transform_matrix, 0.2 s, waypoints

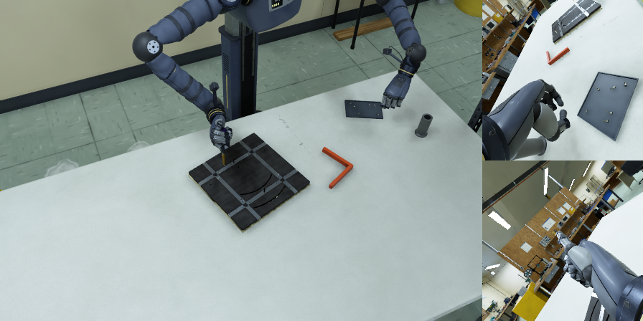R 445 -470 245, 97 22 10, 21 -97 14, 0, tips 65 95 80, 22 33 64, 5 30 59, -12 26 53, -28 40 71. L 558 186 74, 0 0 -100, -22 98 0, 1, tips 18 -35 106, 18 -59 108, 6 -43 74, -10 -40 66, -21 -39 59. Base. Camera 1246 -1119 1369, -49 41 -77, 64 77 0
right matrix: -0.123 0.205 0.971 0.445 0.112 -0.969 0.219 -0.470 0.986 0.136 0.096 0.245; gripper: 0.000; thumb: 0.065 0.095 0.080; index: 0.022 0.033 0.064; middle: 0.005 0.030 0.059; ring: -0.012 0.026 0.053; little: -0.028 0.040 0.071
left matrix: -0.976 -0.218 0.002 0.558 -0.218 0.976 -0.001 0.186 -0.002 -0.002 -1.000 0.074; gripper: 0.001; thumb: 0.018 -0.035 0.106; index: 0.018 -0.059 0.108; middle: 0.006 -0.043 0.074; ring: -0.010 -0.040 0.066; little: -0.021 -0.039 0.059
base: 0.000 0.000 0.000

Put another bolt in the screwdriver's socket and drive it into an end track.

right matrix: -0.129 0.117 0.985 0.434 0.149 -0.979 0.136 -0.517 0.980 0.164 0.109 0.246; thumb: 0.064 0.096 0.080; index: 0.021 0.034 0.062; middle: 0.005 0.032 0.059; ring: -0.011 0.028 0.051; little: -0.028 0.040 0.069
left matrix: -0.976 -0.218 0.003 0.558 -0.218 0.976 -0.001 0.186 -0.003 -0.001 -1.000 0.075; index: 0.019 -0.058 0.107; little: -0.021 -0.039 0.060
